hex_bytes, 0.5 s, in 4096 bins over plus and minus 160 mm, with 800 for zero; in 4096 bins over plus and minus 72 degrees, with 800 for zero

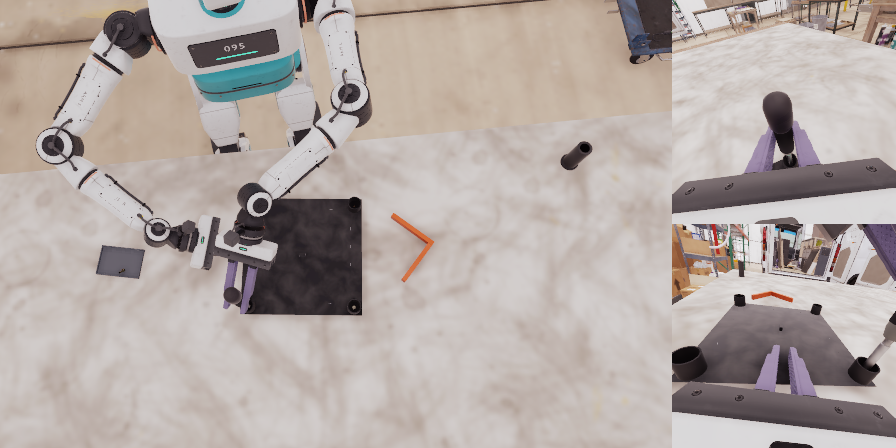R -203 1347 290, 92 37 -12, -13 0 -99, 18. L -236 1224 143, -22 57 -79, -96 1 27, 29. Base. Camera 1375, -1 96 26, 100 1 0

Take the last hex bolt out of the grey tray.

800800800800800800DCC9777FF6F1800800800FFF800800800
